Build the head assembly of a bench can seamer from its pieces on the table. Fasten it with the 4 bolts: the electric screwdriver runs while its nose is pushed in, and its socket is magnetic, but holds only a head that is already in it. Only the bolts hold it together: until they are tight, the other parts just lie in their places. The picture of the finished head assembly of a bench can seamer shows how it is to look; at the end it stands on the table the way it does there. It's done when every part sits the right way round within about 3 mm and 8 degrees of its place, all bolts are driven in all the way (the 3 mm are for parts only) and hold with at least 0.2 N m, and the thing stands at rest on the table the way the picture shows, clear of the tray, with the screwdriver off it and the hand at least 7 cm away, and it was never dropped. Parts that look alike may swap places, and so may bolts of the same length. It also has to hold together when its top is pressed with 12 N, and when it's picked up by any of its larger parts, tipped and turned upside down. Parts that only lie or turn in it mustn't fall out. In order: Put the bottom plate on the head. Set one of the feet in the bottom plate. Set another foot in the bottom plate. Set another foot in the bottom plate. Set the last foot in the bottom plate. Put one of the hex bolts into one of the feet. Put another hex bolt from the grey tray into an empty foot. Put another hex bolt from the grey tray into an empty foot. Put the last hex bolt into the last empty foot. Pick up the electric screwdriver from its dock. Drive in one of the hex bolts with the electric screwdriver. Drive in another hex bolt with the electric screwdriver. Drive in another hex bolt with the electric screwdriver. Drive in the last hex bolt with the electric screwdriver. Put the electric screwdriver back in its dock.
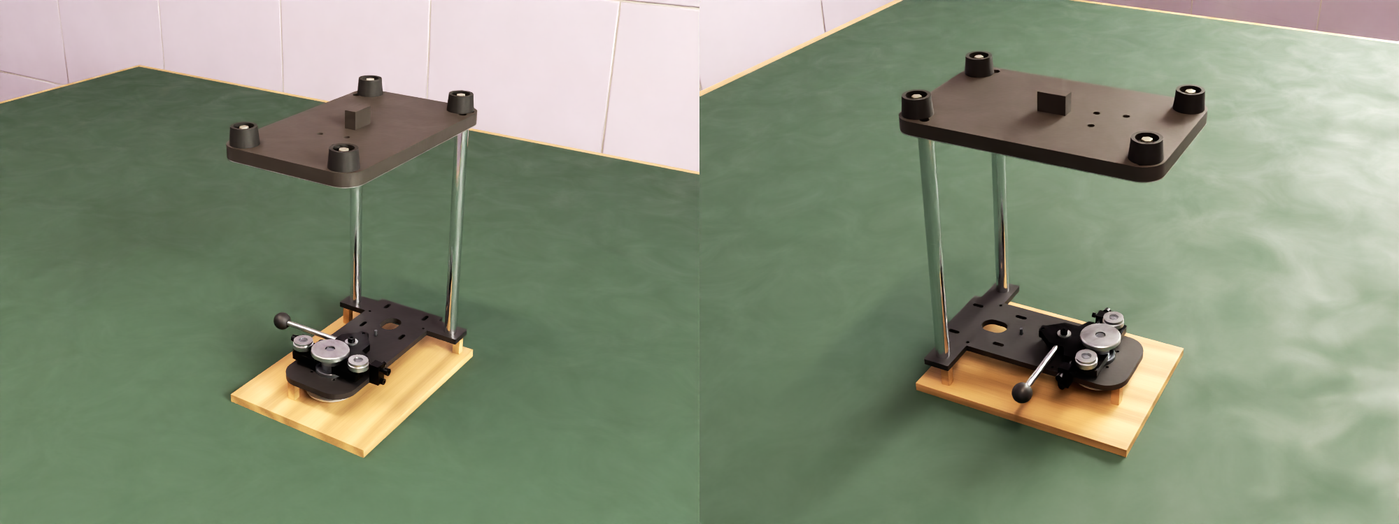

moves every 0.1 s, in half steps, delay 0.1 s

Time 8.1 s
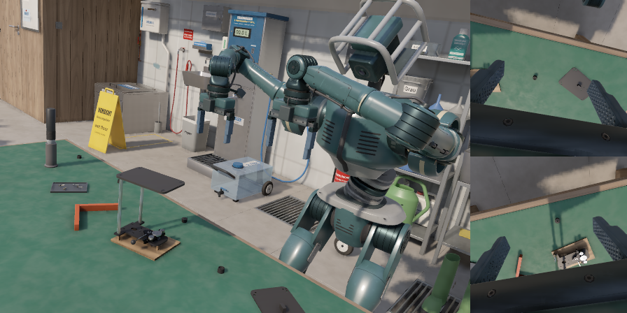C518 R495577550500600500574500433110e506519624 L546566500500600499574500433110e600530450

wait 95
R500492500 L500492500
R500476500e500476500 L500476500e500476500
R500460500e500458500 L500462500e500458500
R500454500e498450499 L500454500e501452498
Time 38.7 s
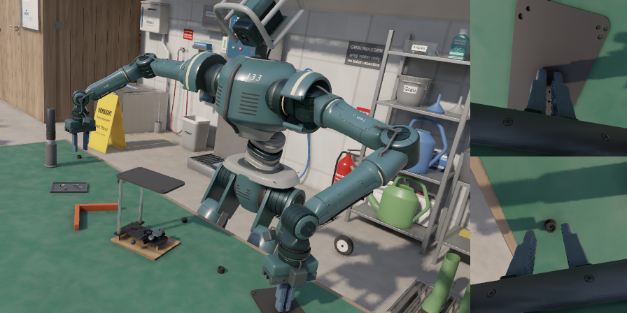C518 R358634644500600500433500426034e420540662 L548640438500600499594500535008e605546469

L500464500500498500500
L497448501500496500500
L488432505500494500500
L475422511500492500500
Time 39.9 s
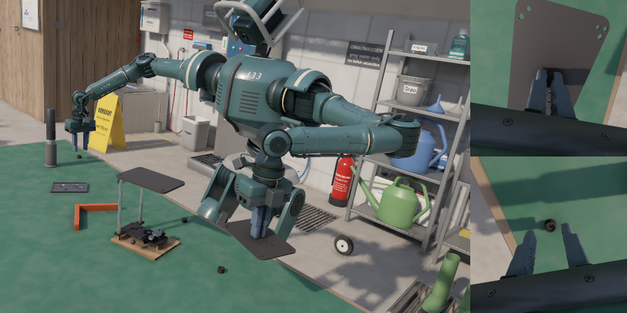C518 R358634644500600500433500426034e419539661 L527599447501600499584500554008e601539467

L441432527500486500500e452478478
Re501502503 L440434531500486500500
L436440534499486502500e442478479
Re503504503 L431448537500484500500
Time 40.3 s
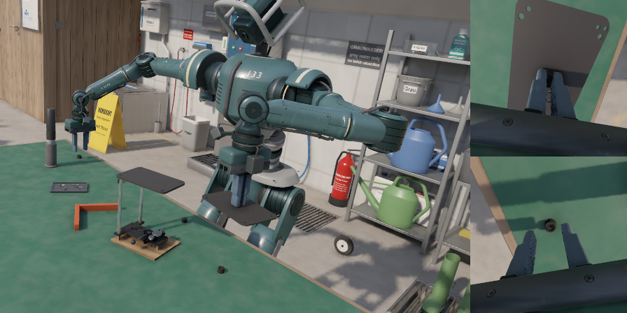C518 R358634644500600500433500426034e419539661 L514585453501600499578500563008e591536462

L424456534500484500500e425472484
L421474536502486501500
L417480536499486502500
L416492540499486502500
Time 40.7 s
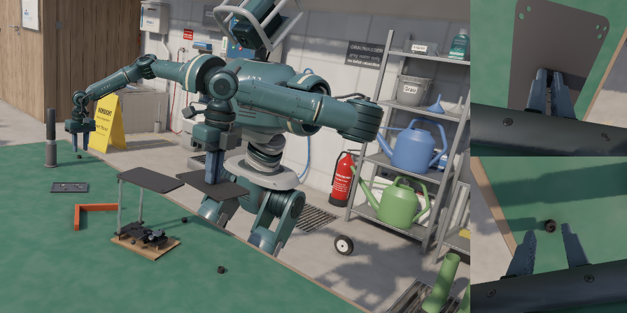C518 R358634644500600500433500426034e420540662 L498577461500600499570500571008e575532458

L418500541500486500500
L418500541500486500500
L419498541499486502500
L419498543499486502500
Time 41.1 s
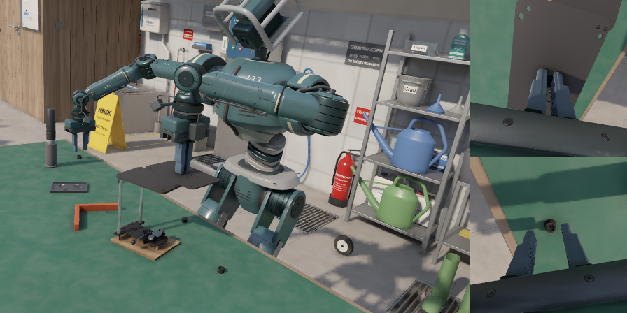C518 R358634644500600500433500426034e420540662 L479577469501600499562500579008e556530458

L417500543500486500500
L416502540500486500500
L419504537499486502500
L428508534499488502500
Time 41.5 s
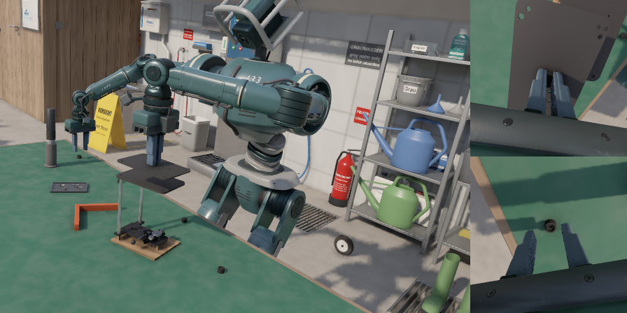C518 R358634644500600500433500426034e420540662 L461577478501600499553500585008e537530462

L450518524500490500500
L470526514500494500500
L488526505
L497522501499498502500
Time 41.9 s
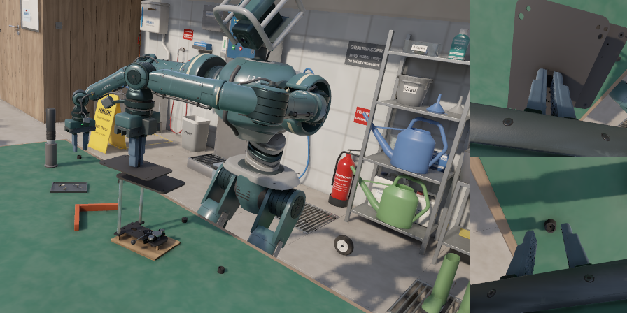C518 R358634644500600500433500426034e420540662 L451582482501600499547500588008e525531467

L502514501
L500508500
L500504500
hold
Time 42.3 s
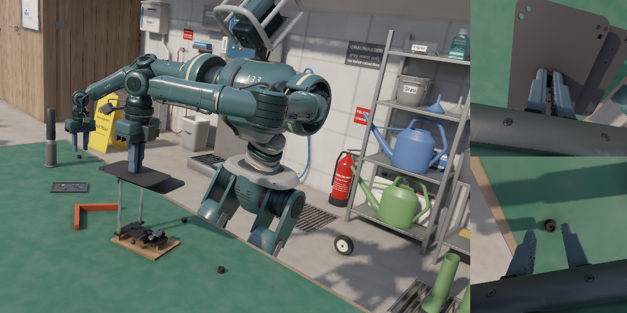C518 R358634644500600500433500426034e420540662 L451586482500600499546501589008e525533467

hold
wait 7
L503498505
L509500511
L513500519
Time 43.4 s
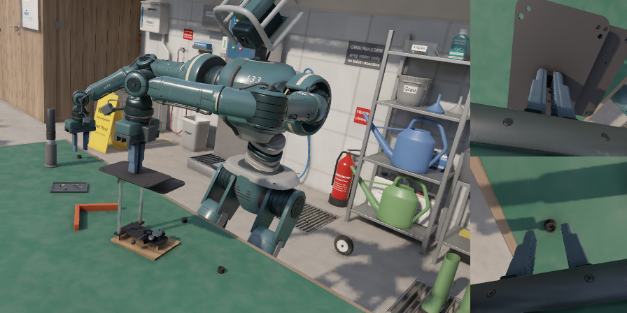C518 R358634644500600500433500426034e420540662 L451586483500600499546501589008e525533467

L516502522501500498500
L519504525
L518504529
L518506529
